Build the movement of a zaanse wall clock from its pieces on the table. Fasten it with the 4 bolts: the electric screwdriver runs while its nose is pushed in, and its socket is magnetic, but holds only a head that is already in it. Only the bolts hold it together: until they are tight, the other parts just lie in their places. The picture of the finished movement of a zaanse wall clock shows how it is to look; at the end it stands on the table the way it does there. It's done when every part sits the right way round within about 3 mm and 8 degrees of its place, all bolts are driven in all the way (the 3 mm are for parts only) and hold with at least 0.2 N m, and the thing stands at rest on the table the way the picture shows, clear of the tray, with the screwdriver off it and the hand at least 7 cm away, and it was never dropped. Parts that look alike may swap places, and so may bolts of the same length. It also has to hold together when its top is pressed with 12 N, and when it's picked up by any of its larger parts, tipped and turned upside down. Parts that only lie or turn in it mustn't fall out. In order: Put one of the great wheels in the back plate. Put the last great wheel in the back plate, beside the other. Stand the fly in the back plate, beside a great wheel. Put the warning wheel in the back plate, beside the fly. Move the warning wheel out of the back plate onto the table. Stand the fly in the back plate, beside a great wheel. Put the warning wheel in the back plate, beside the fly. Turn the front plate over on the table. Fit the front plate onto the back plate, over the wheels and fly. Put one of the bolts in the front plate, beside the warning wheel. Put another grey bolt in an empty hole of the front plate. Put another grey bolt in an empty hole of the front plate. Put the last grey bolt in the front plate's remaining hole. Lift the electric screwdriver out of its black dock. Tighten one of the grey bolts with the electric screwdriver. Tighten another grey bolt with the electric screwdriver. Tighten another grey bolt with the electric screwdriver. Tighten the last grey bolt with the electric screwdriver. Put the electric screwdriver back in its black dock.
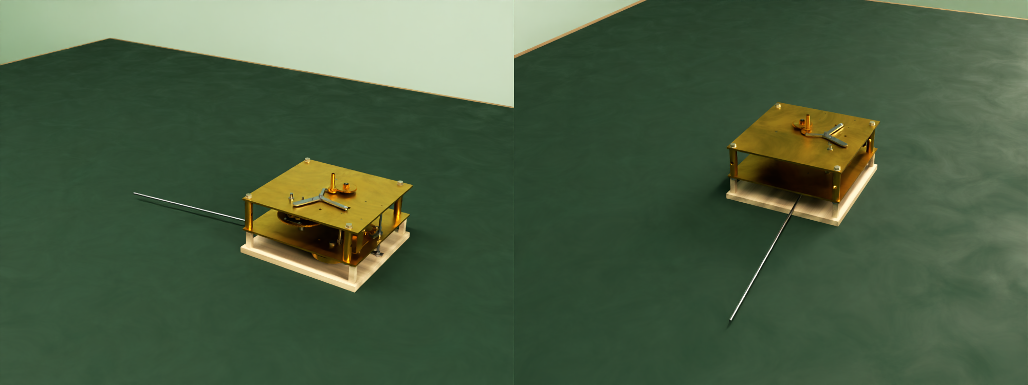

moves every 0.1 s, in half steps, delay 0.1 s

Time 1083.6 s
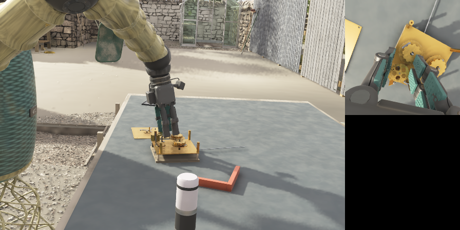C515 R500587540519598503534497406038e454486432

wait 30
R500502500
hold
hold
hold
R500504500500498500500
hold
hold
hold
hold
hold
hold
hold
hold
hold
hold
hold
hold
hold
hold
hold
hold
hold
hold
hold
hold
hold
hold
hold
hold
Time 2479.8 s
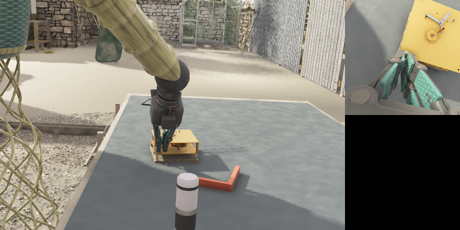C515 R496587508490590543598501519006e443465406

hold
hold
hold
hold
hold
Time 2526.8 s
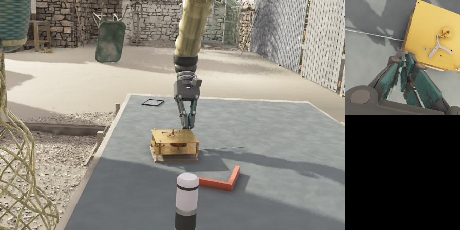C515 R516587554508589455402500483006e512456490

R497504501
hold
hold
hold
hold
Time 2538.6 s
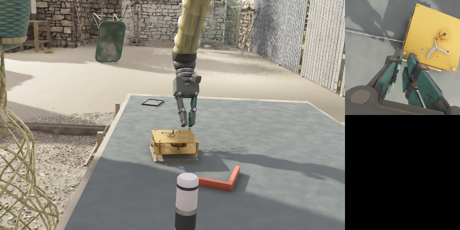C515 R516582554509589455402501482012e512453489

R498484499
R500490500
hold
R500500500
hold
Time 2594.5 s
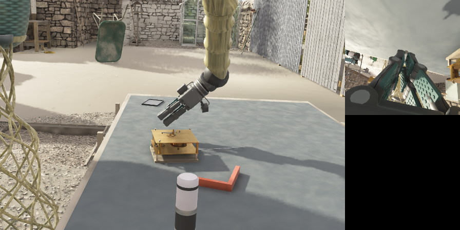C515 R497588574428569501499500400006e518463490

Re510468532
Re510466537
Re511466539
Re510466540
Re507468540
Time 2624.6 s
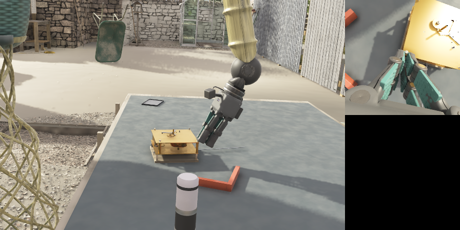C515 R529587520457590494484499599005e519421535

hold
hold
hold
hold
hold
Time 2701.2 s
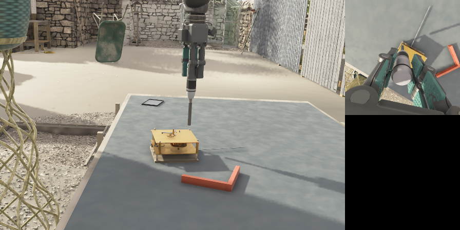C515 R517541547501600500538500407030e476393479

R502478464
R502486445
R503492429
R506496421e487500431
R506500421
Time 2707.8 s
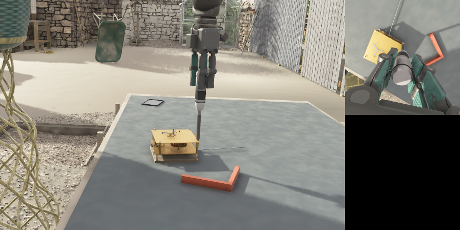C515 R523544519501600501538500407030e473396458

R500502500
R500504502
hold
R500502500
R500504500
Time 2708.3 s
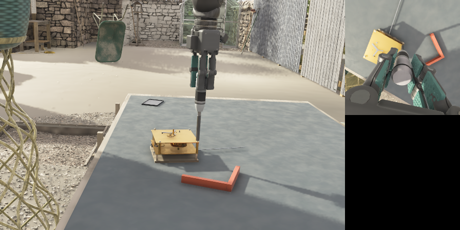C515 R523545519500600500538500407030e473396458

R500506500
hold
R500506500
hold
R498506500
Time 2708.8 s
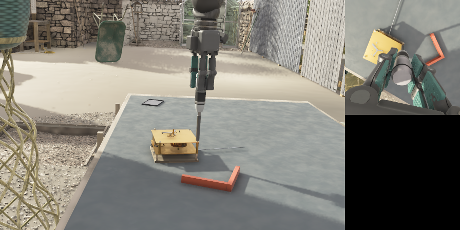C515 R523545519500600500538500407030e473397458

hold
hold
hold
R498506500
R498506498
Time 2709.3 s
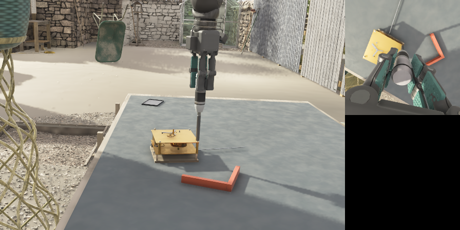C515 R523546519501600500538500407030e473396459

hold
R498508498
hold
hold
R500508500
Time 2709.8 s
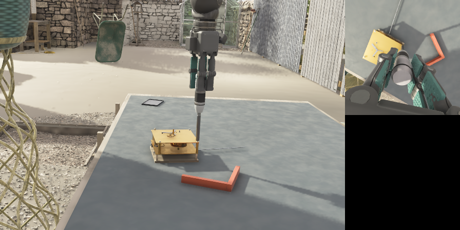C515 R522546519501600501538500407030e473396458

hold
hold
hold
R498508500
hold
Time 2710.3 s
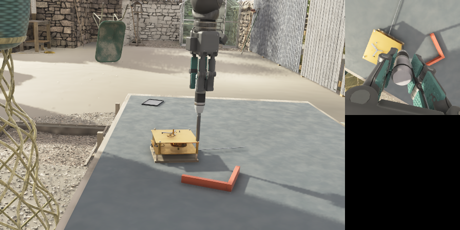C515 R523546519501600501538500407030e473397458

hold
hold
R498508500
hold
hold
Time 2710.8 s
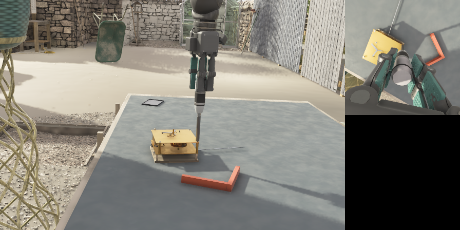C515 R522546519501600500538500407030e473397459

R500508500
R500508500
hold
hold
hold
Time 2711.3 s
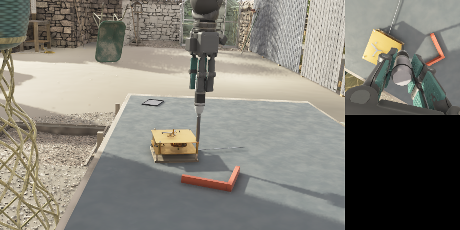C515 R522546519501600500538500407030e473397459

hold
hold
hold
hold
hold
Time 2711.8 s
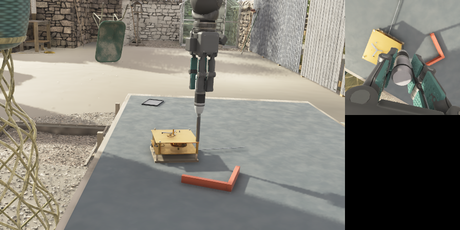C515 R522546519501600500538500407030e474397459

hold
hold
hold
hold
hold
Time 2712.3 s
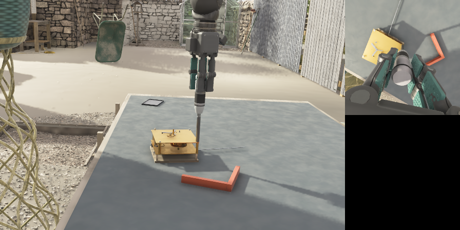C515 R522547519500600500538500408030e474397459

hold
hold
hold
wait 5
R500508502
hold
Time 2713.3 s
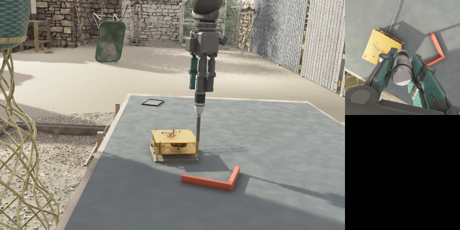C515 R522547519501600500538500407030e474397459

hold
hold
hold
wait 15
R498506500
R498502500
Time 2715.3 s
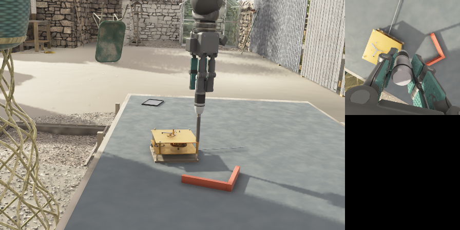C515 R523547519500600500538500407030e474397459

R500500500
R500502500
R500502500
hold
hold
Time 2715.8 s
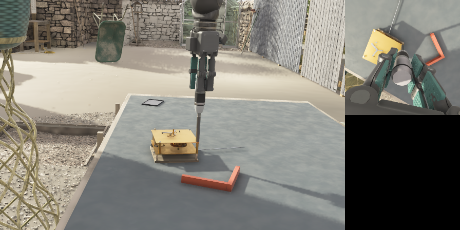C515 R523546519500600500538500407030e473397459

R500506502
R500508502
R500508500
R500508500
R498508500
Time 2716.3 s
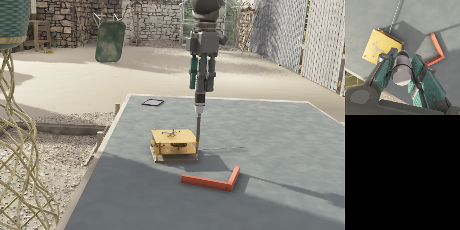C515 R523547519500600500539500408030e474397459

R498508500
hold
hold
hold
hold
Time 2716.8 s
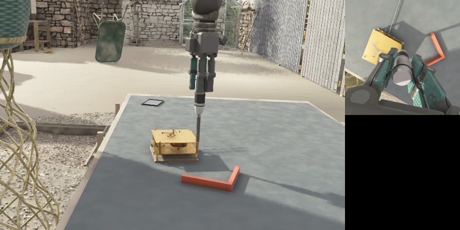C515 R522547519501600500538500407030e474397459

hold
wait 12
R500506500
R500504500
R500502500
R500500500
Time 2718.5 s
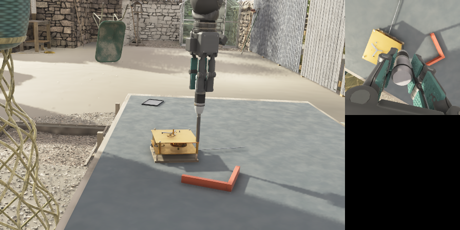C515 R522546519501600500538500407030e474397459

R500496500
R500494500
R500492502
R500490502
hold
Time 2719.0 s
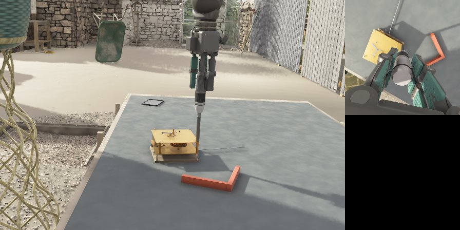C515 R523546519500600500538500407030e473396458

R498494500
hold
hold
hold
hold
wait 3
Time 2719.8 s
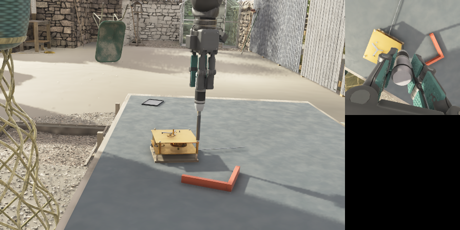C515 R523545519501600501538500407030e473396458

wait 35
R500494500
R500490500
R498482502
R494474505
R483472510
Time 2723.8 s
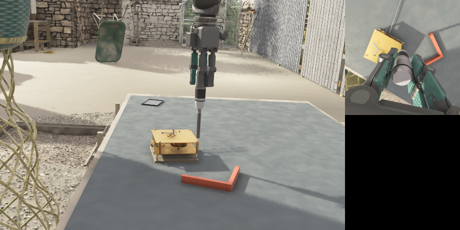C515 R522542519501600501538500407030e472394458

R470476517
R451482531e490474515
R434488543
R423494550
R417496553
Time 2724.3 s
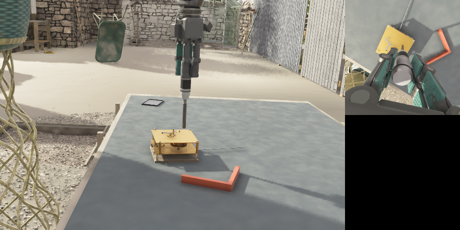C515 R510538527501600501538500407030e469387462

R415500551
R422502546
R435506535
R454510525
R473512515
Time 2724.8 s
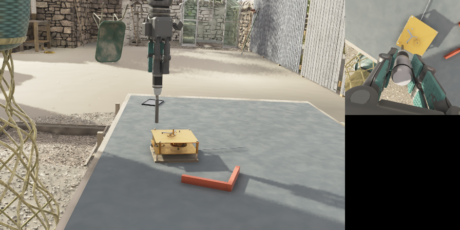C515 R490539539501600500538500407030e467378480

R486510505
R496506502
hold
hold
hold
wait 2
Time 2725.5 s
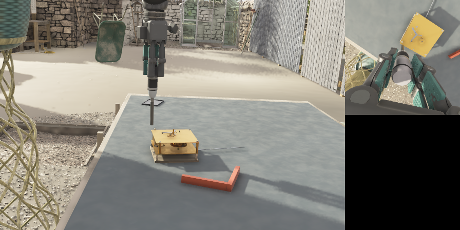C515 R487541541501600501538500407030e468378485

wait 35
R500498502
R502500504
R507502505
R509502507
R507502507
R507502507
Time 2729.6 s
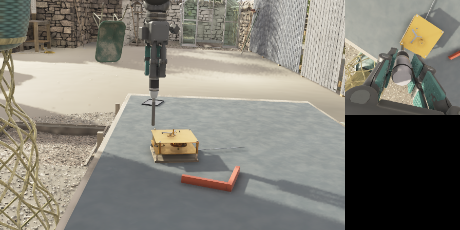C515 R488542542501600500538500407030e469379485

R505502508
R505504506500500502500
R502504502
R500506498
R498504500
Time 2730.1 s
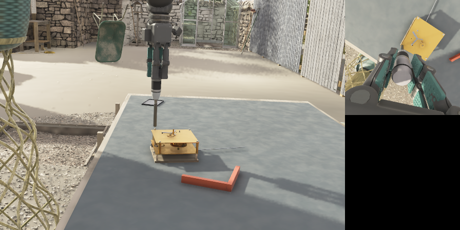C515 R490543543500600501538501407030e470382485

R498502502
R498502502
R498504500
hold
R500504500
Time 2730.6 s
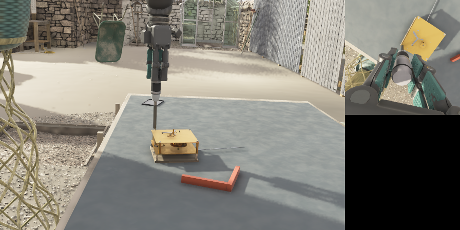C515 R490544543500600501538501407030e471382486

R500506500
R500506500
R500506500
R500508500
hold
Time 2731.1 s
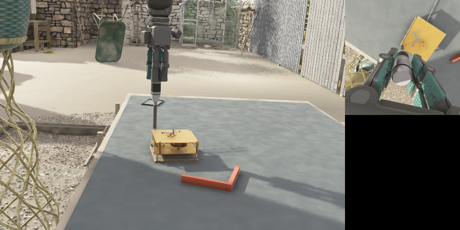C515 R490545543500600501538501407030e471382487

R498506498
R496508498
hold
hold
hold
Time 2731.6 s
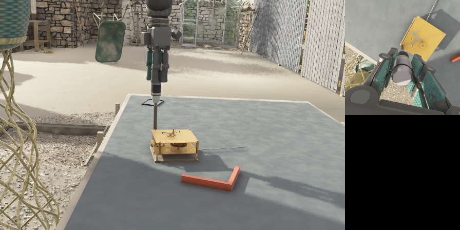C515 R490546543500600500538500407030e471383488

R498506500
hold
hold
hold
R500506498
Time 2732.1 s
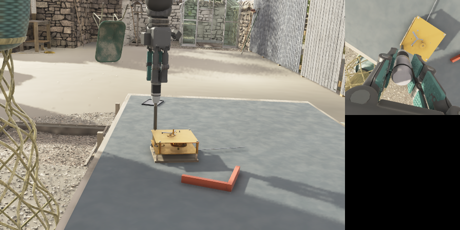C515 R490546543500600500538500407030e471383488

hold
hold
R498506500
hold
R498506500
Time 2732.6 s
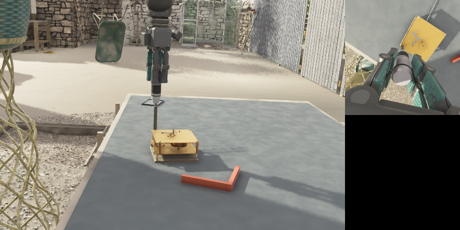C515 R490546543500600501538501407030e471383487

hold
hold
R498506500
R498508500
hold
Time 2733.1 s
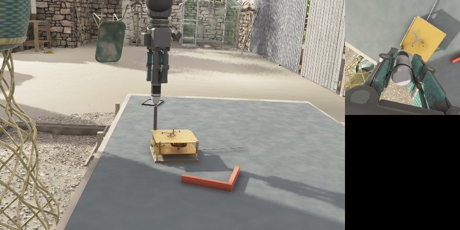C515 R490546543500600501538501407030e471383488

hold
hold
hold
hold
R498508500
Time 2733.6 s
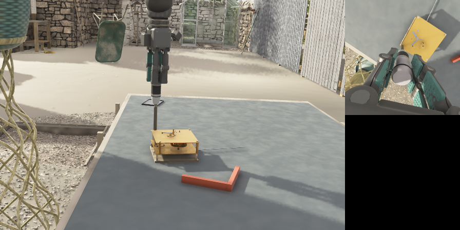C515 R490546543500600501538501407030e471383488

hold
hold
hold
hold
hold
